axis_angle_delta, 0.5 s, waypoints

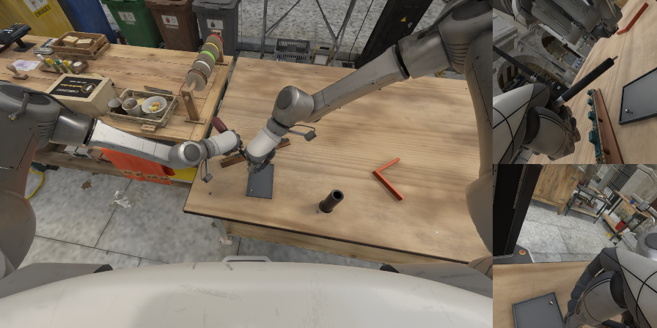R 454 -44 118, -1 -1 -100, -57 82 0, 0, tips 18 43 122, 19 60 123, 7 48 70, -11 45 63. L 574 37 67, 46 -20 -87, -40 82 -40, 0, tips 23 -68 113, 22 -45 68, 6 -43 69, -11 -41 63. Base. Head 0 58. Camera 126 1 681, 53 0 -85, 0 -100 0

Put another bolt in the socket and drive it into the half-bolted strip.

right position: 5.5 -1.5 -1.0; rotation: -0.04 0.13 -0.99 36.0; gripper: 2.1; thumb: -0.3 -1.9 0.0; index: -0.2 1.7 0.0; middle: -0.1 -0.1 1.0; ring: 0.0 -0.2 0.9
left position: 4.3 3.6 8.1; rotation: 0.69 -0.72 0.06 33.1; thumb: 0.1 -0.2 -0.2; index: 0.0 0.1 -0.1; middle: 0.0 -0.7 -0.4; ring: 0.0 -0.3 -0.2
base: 0.0 0.0 0.0
